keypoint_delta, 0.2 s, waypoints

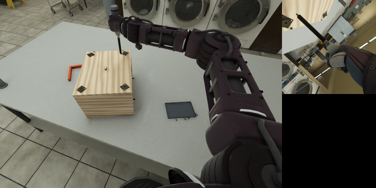R -96 269 635, 8 9 99, -99 15 7, 0, tips 30 53 86, 17 30 59, 5 29 59, -7 26 55, -18 25 54. Base. Head -26 51. Camera 620, 0 78 62, 100 0 0

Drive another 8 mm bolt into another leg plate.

R500499501501502499501502499t499502499i501509488m500510492r499510491l500509486 B500500500 E501500
